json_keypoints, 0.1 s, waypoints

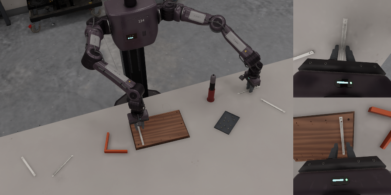R 578 -135 838, 0 0 -100, -5 -100 0, 26. L 478 625 772, 0 0 -100, -100 -6 0, 22. Base. Camera 1668 -314 2324, -65 14 -75, 29 95 -7
{"right": {"points": [578.2, -135.1, 957.6, 579.6, -111.9, 837.7, 577.1, -157.8, 837.6]}, "left": {"points": [477.6, 624.6, 892.3, 457.0, 623.6, 772.2, 499.0, 626.0, 772.4]}, "base": [0.0, 0.0, 0.000]}

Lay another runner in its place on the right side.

{"right": {"points": [578.0, -135.8, 957.2, 579.5, -112.4, 837.3, 577.0, -158.3, 837.1]}, "left": {"points": [477.4, 624.4, 892.2, 467.9, 624.2, 772.2, 488.0, 625.3, 772.3]}, "base": [0.0, -0.1, 0.000]}
